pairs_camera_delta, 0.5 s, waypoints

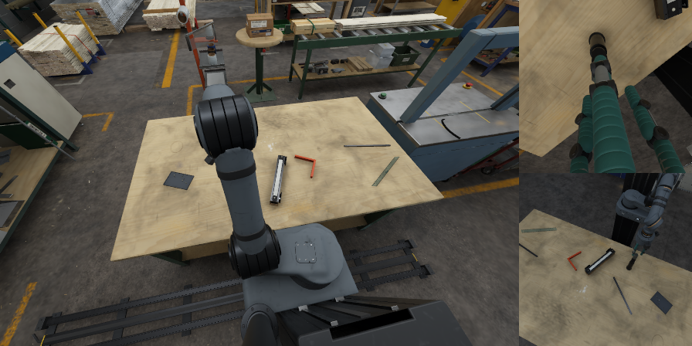R -114 -12 734, 0 57 82, 99 -14 10, 54. Base. Camera 860, 0 -56 -83

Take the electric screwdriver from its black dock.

position x=-2 y=+49 z=+74 rotation rx=+0.0 ry=-0.1 rz=+0.0 | base forward=+0 left=+0 turn_left=+0.0
